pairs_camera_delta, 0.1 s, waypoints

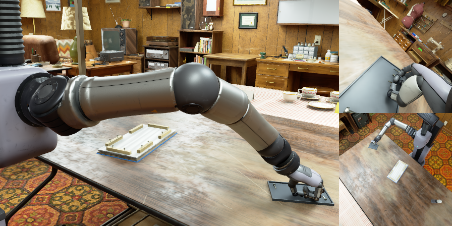R 350 218 835, 12 87 47, 96 2 -27, 0, tips 14 30 91, 15 49 92, 6 37 63, -8 34 55. Base. Camera 438, 1 -96 -27

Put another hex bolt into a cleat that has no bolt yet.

position x=+0 y=+2 z=+2 grip=+1 thumb thumb_x=+0 thumb_y=+0 thumb_z=+0 index index_x=-1 index_y=+0 index_z=+0 middle middle_x=+0 middle_y=+0 middle_z=+0 ring ring_x=+0 ring_y=+0 ring_z=+0 | base forward=+0 left=+0 turn_left=+0.0
